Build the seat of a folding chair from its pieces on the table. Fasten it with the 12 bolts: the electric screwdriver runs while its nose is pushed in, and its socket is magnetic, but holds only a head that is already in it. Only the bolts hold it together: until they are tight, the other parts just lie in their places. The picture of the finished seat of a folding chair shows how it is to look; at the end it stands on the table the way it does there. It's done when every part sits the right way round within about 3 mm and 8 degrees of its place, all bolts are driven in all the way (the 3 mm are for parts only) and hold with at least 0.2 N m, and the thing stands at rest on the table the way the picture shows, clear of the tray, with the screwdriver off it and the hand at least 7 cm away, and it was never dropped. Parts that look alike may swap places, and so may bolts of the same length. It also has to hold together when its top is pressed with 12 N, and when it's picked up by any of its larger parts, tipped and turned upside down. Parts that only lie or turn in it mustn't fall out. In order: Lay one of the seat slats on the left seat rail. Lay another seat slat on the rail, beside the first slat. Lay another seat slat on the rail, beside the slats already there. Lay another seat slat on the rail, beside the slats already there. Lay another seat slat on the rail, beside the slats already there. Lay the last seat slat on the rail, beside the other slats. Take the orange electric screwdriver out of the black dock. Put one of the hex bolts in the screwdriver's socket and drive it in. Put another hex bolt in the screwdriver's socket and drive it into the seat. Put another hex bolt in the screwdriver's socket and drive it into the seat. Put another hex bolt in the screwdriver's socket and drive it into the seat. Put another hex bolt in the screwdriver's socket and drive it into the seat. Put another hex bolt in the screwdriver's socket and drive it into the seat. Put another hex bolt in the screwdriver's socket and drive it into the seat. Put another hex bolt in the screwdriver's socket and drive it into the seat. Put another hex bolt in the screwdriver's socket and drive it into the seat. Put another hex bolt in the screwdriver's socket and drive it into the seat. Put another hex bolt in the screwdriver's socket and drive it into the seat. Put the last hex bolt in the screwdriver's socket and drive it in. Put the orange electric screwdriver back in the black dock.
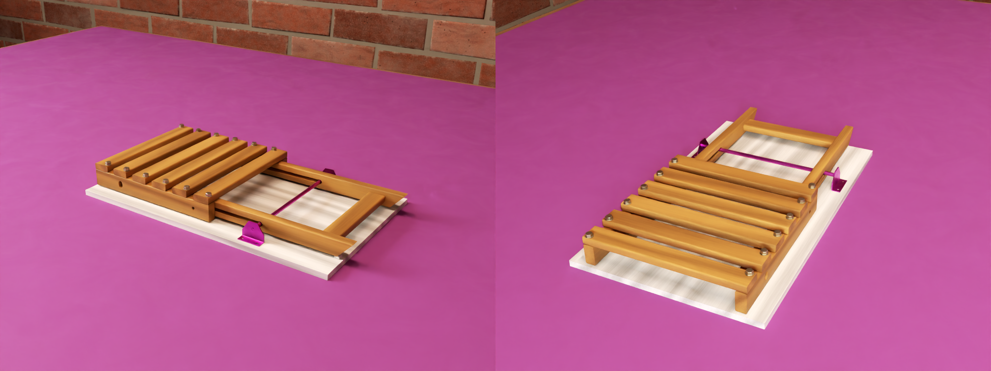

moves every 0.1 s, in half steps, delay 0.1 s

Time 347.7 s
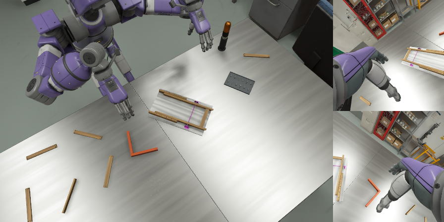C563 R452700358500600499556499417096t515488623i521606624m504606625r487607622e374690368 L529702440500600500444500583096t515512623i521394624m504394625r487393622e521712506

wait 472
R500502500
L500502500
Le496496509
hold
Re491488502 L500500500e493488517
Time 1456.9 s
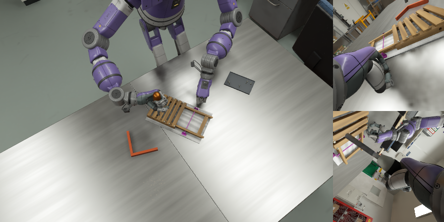C563 R495722362574502433567505574000t535563603i520536570m505535569r491532563e413700440 L535778406495600494519507598003t517466606i518440608m507457574r490460566e579724498

Rm501510487 Lt500501501
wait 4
L500504502
Rm500510487 L500506502t500499501
Lt500498499i500502499m500500499
L502506500t501496499i501505498m500500497r500500497
Lt501495498i501506497
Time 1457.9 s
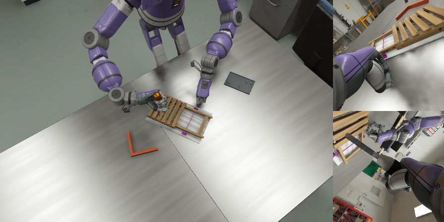C563 R495722362574502433567505574000t535563603i520536570m506535569r491532563e413700440 L535778406495600494519507598001t517465605i518441607m507457574r490460566e579724498

Lt501496499m500500497r500500497
Rm499510487 L500504500t500497499m500500497r500500497
Lt500498500i500502500m500500497
L500504500m500500497r500500497
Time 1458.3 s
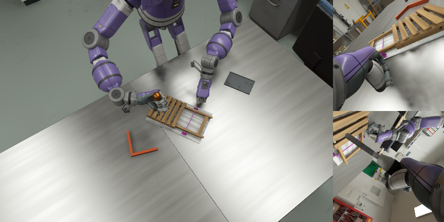C563 R495722362574502433567505574000t535563603i520536570m505535569r491532563e413700440 L536778406495600494519507598000t518460603i519446605m507457570r490460561e579724498

Lm500500497r500499497
L500506500t500500501i500500501m500500497
Lt500499500i500501500m500500497
Lt500497500i500502500m500499498r500499498
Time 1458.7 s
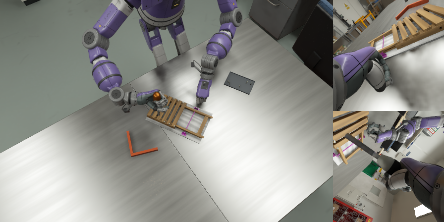C563 R495722362574502433567505574000t535563603i520536570m505535569r491532563e413700440 L536778406495600494519507598000t518460604i519446606m507457566r490459558e579724498

Lm500499498
Lr500499499
Rm500510487 L500504500i501503499m500499499r500499499
Lt501497499
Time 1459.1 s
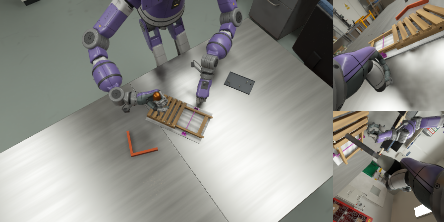C563 R495722362574502433567505574000t535563603i520536570m505535569r491532563e413700440 L535778406495600494519507598000t518460604i519446606m507455563r490458556e579724498

L500506500t501496499
hold
hold
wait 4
Rm501510487 Le439540529
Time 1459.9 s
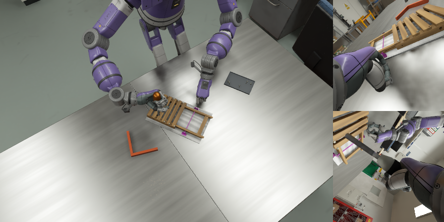C563 R495722362574502433567505574000t535563603i520536570m505535569r491532563e413700440 L535778406495600494519507598000t518460604i520446606m507455563r490457556e579724498

hold
L499506504i500504498
hold
hold
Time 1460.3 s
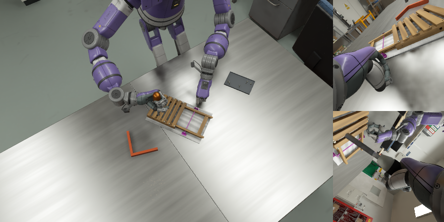C563 R495722362574502433567505574000t535563603i520536570m506535569r491532563e413700440 L535778405495600493519507598000t518459604i519446606m507455563r490457556e571729501

hold
Rm500510487
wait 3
Rm499510487 L500504502
L500500502
L501492504500498500500
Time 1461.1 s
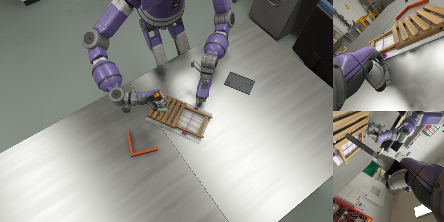C563 R495722362574502433567505574000t535563603i520536570m505535569r491532563e413700440 L535778405495600494519507598000t518459604i519446606m507455563r490457556e571729501

L508482510500494500500
L521474518500486500500
L535474531500476500500
L551472544500466500500
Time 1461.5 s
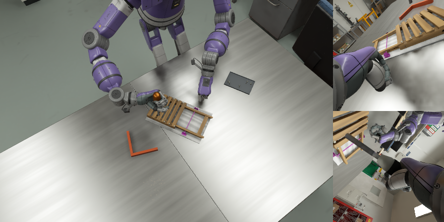C563 R495722362574502433567505574000t535563603i520536570m505535569r491532563e413700440 L540773410496600493506507600000t518459605i519446607m507455563r490457556e572730506

L568472558500456500500
Rm500510487 L583476569500448500500
L587478576500444500500e504514574
L587480576502442498500
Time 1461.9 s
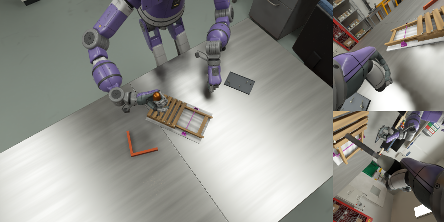C563 R495722362574502433567505575000t535563603i520536570m505535569r491532563e413700440 L557768424498600492470507595000t518459605i519446607m507455563r490457556e574734521

L588484574502442498500
L586492573500442498500
L587498578500442500500e493504558
L585506579502442500500
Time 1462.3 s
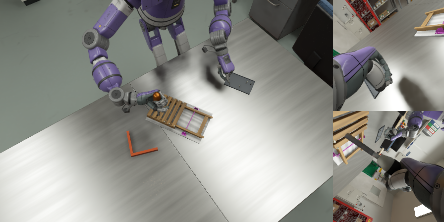C563 R495722362574502433567505574000t535563603i520536570m505535569r491532563e413700440 L575766439501600492435507575000t518459605i519446606m507455563r490457556e573735534

L583512579502442498500
L579518576502444498500
Rm501510487 L572522569500450498500e491498537
L563524557500458498500
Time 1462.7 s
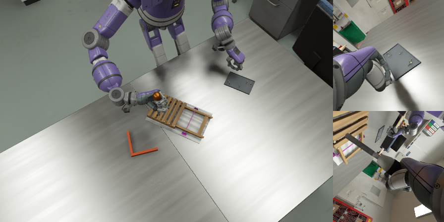C563 R495722362574502433567505574000t535563603i520536570m506535569r491532563e413700440 L591770454504600493412507547000t518459605i519446606m507455563r490457556e570735543

L549528540500470498500
L532528524502480500500
L515522509
L504516501
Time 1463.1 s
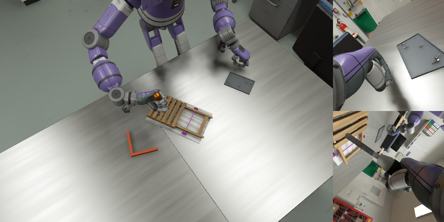C563 R495722362574502433567505574000t535563603i520536570m506535569r491532563e413700440 L597775458505600494407506536000t518459605i519446606m507455563r490457556e569735546

Rm500510487 L500510500
L498504500
hold
hold
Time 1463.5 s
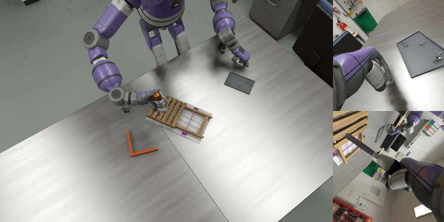C563 R495722362574502433567505574000t535563603i520536570m505535569r491532563e413700440 L597775458505600494407507536000t518459605i519446606m507455563r490457556e569735546

Rm499510487
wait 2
L500502500
L502506500
L502510500
Rr498512491 L502512500
Ri501509487 L500512500
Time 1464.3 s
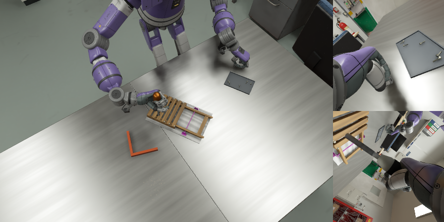C563 R495722362574502433567505574000t535563603i520536570m505535569r491532563e413700440 L597777458505600494407507536000t518459605i519446606m507455563r490457556e569735546

Rm500510487 L500514500
L500514500
Rr499512490 L500500500
Rt499503498
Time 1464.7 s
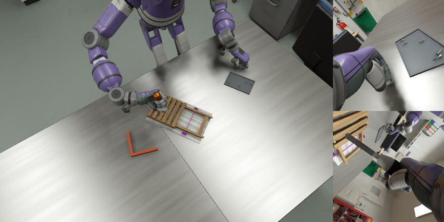C563 R495722362574502433567505574000t535563603i520537570m505535569r490532564e413700440 L597778458505600494407507536000t518459604i519446606m507455563r490457556e568735546

Rt499504497 L500500500
hold
Rt499504497r499512490
Rt499505497i502509486m501510487
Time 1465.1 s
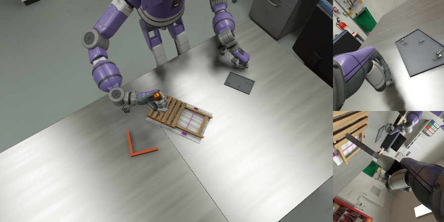C563 R495722362574502433567505574000t535564602i520537570m506535569r491532563e413700440 L597778458505600494407507536000t518459605i519446606m507455563r490457556e568736546

hold
Rt499503498 Lt500498499i500503499
Rt499502499 Lt500499500i500501500
Lt500501500i500499500
Rt499502500 Lt500502500i500498500
Rr499512490 Lt500503500i500497500
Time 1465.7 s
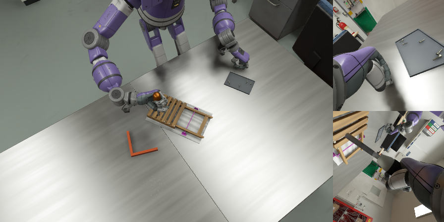C563 R495722362574502433567505574000t535563602i520537570m506535569r491532563e413700440 L597778458505600494407507536000t518460605i519446606m507455563r490457556e568736546

Rm500510487
Ri501509486
hold
L500496500t500503501i499499500
Rm499510487 L500490502t500504501
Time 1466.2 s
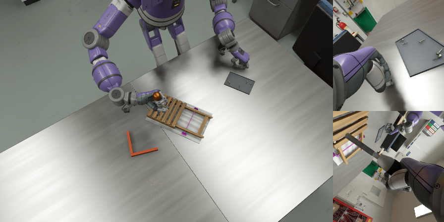C563 R495722362574502433567505574000t535563604i520537570m506535569r491532563e413700440 L597778458505600494407507536000t518463605i519443607m507455563r490457556e568736546

L500482500i500498500m500501502r500501502
L500478500i500498501m500501506r500501505
L498480500t500501501r500503506
L498488500m500500506r500502506
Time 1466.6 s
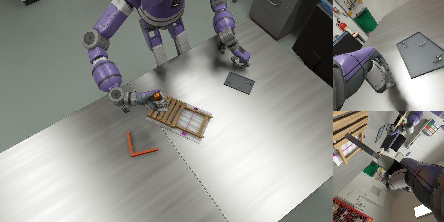C563 R495722362574502433567505574000t535563604i520537570m505535569r491532563e413700440 L597774458505600494407507536002t518465606i519441607m507456568r490459560e568735545

L500496500m499500505r500501505
Lm499500505
Lm500500502r500500502
Lm500500501
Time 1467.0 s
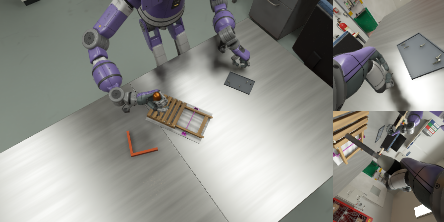C563 R495722362574502433567505574000t535563604i520537570m505535569r491532563e413700440 L597774458505600494407507536003t518466606i519440608m506456574r490460566e568735545

Rm500510487 Lm500500501
hold
hold
hold
hold
hold
hold
hold
hold
Rm501510487
hold
hold
hold
hold
hold
Rm500509487
hold
hold
hold
hold
Rm499510487
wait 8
Rm500510487
hold
hold
hold
hold
hold
hold
hold
Rm501510487
hold
hold
hold
hold
Ri501509485
Rm500510487
hold
hold
hold
hold
Rm499510487
hold
hold
Rt499503498
Rt499504497
hold
Rt499504497i502509486
Rt499505497
Rt499504498m500510487
Rt499502499
hold
hold
hold
hold
hold
Ri501509486
hold
hold
Rm501510487
hold
L500492500
L500480500
